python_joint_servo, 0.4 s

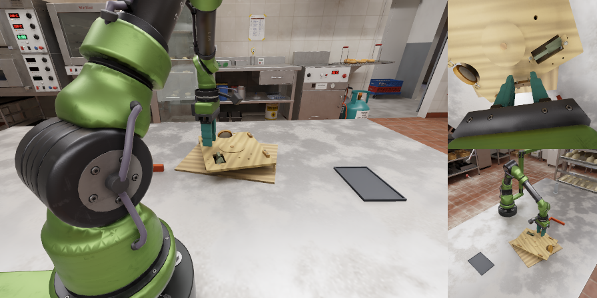R joints 37 34 32 101 -38 60 -88, 421 -94 67, 0 0 -100, -97 24 1, 34. Camera -174 -122 314, 90 -2 -43, -3 -100 -1
arm.servo_j([0.643, 0.597, 0.554, 1.760, -0.669, 1.050, -1.537])
arm.gripper.move(0.034)

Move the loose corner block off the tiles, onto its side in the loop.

arm.servo_j([0.654, 0.633, 0.583, 1.735, -0.713, 1.062, -1.723])
arm.gripper.move(0.031)
